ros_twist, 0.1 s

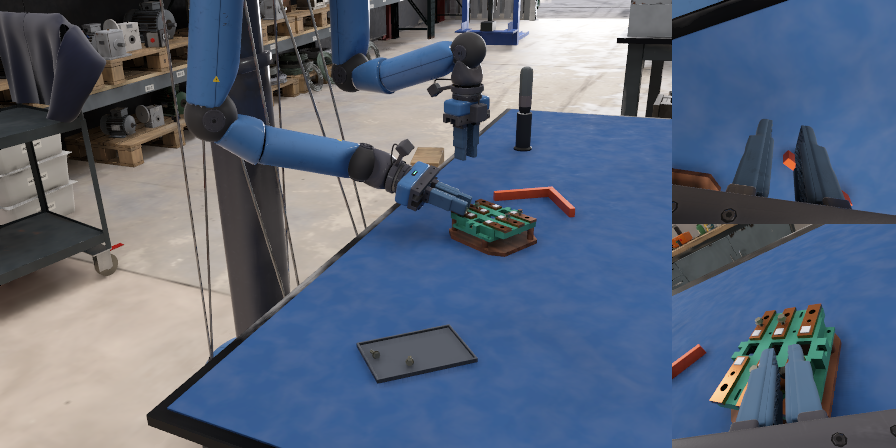R 440 -59 69, 96 1 -27, -5 -98 -20, 10. L 365 168 97, 0 -1 -100, 44 90 -1, 22. Base. Camera 852 -1228 559, -47 79 -39, 87 49 -6

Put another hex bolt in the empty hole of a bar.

right_twist: {linear: {x: 0.000, y: 0.000, z: 0.001}, angular: {x: 0.00, y: 0.06, z: 0.00}}
right_gripper: {position: 0.024}
left_twist: {linear: {x: 0.000, y: 0.000, z: 0.000}, angular: {x: 0.00, y: 0.00, z: 0.00}}
left_gripper: {position: 0.022}
cmd_vel: {linear: {x: 0.000, y: 0.000}, angular: {z: 0.00}}
